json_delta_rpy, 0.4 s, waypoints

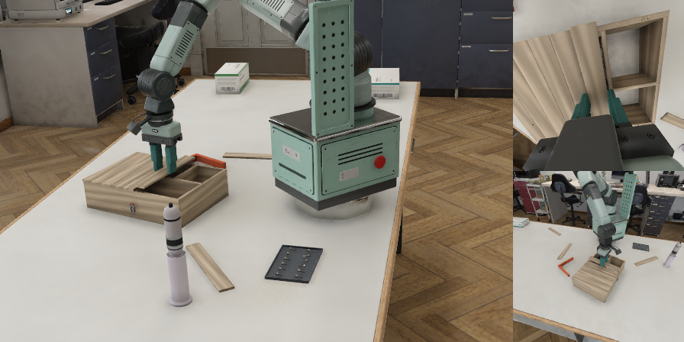R 268 349 106, 0 0 -100, -87 -49 0, 34. Camera -1368 1002 772, 81 -46 -37, -51 -86 -5

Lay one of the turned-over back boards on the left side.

{"arm": {"position": {"x": 0.2, "y": 0.3, "z": -4.0}, "grip": 0.28}}
